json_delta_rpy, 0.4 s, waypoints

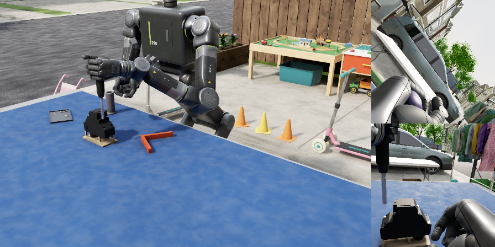R 385 75 891, 53 36 -77, 81 -48 33, 0, tips 17 37 107, 19 58 108, 6 44 74, -10 40 66, -22 39 59. L 596 114 1089, 64 -76 11, -75 -65 -13, 0, tips 36 -63 103, 20 -36 69, 5 -34 69, -9 -31 65, -22 -31 60. Base. Camera 1398 1328 1423, -69 -62 -38, -66 75 0

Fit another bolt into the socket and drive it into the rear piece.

{"right": {"position": {"x": -0.4, "y": -0.3, "z": -0.3}, "thumb": {"thumb_x": 0.1, "thumb_y": 0.6, "thumb_z": -0.5}, "index": {"index_x": -0.5, "index_y": -0.3, "index_z": 0.0}, "middle": {"middle_x": 0.1, "middle_y": 0.1, "middle_z": -0.3}, "ring": {"ring_x": 0.0, "ring_y": 0.0, "ring_z": 0.1}, "little": {"little_x": 0.1, "little_y": 0.0, "little_z": 0.1}}, "left": {"position": {"x": -0.4, "y": -0.5, "z": 5.7}, "rotation": {"roll": 0.3, "pitch": 0.1, "yaw": 0.0}, "thumb": {"thumb_x": -0.9, "thumb_y": -2.2, "thumb_z": -0.6}, "index": {"index_x": 1.5, "index_y": -9.6, "index_z": -14.6}, "middle": {"middle_x": -0.5, "middle_y": -10.2, "middle_z": -8.8}, "ring": {"ring_x": -1.0, "ring_y": -10.0, "ring_z": -10.0}, "little": {"little_x": 0.1, "little_y": -8.1, "little_z": -11.8}}, "base": {"forward": -0.1, "left": 0.0, "turn_left": 0.0}}
